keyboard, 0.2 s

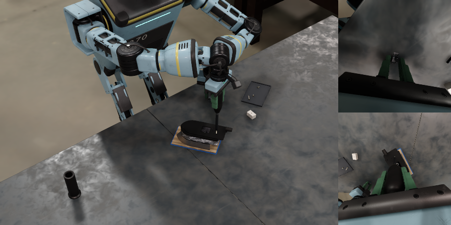R 132 1162 1271, 1 100 0, -57 0 -82, 35. L 126 1385 1556, -1 100 0, 95 1 -31, 22. Base. Camera 2164, -3 69 72, 100 4 0

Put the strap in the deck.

R> f4 x35 L> f4
